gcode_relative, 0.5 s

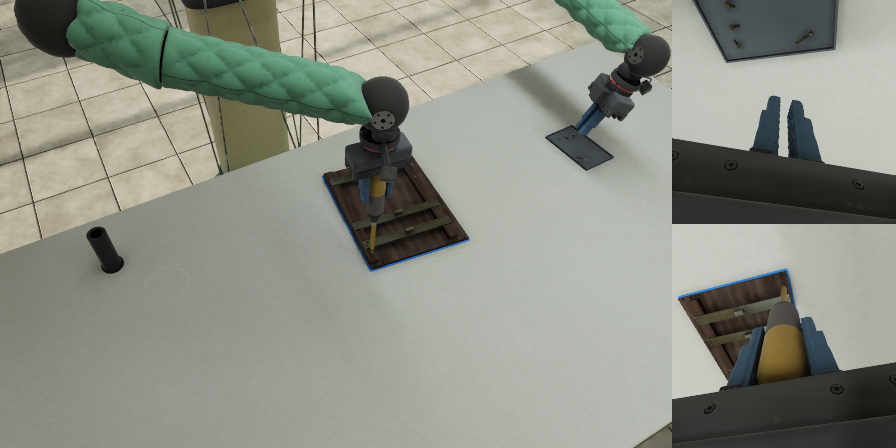R 832 -61 216, -1 0 -100, -14 -99 0, 35. L 793 559 102, -15 -32 -93, 92 -38 -2, 10. Base. Camera 1433 -460 966, -58 30 -76, 47 88 -1

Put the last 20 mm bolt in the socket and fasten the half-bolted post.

T1 G91 G1 X0.0 Y0.0 Z0.0 A0.0 B0.0 C0.0 S24.6
T2 G91 G1 X13.9 Y16.7 Z-16.7 A-1.6 B-0.8 C-32.5 S9.9
